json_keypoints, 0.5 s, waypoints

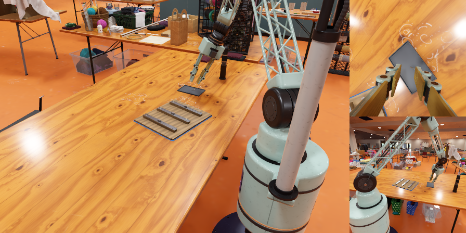R 596 -520 81, 35 20 -92, -70 -60 -39, 36. Base. Camera -7 943 728, 39 -77 -50, -89 -46 1
{"arm": {"points": [554.8, -543.6, 190.8, 615.9, -503.3, 91.6, 576.9, -537.1, 69.7]}, "base": [0.0, 0.0, 0.000]}

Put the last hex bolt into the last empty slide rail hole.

{"arm": {"points": [525.7, -560.9, 175.8, 613.2, -529.1, 95.1, 565.7, -518.1, 67.4]}}
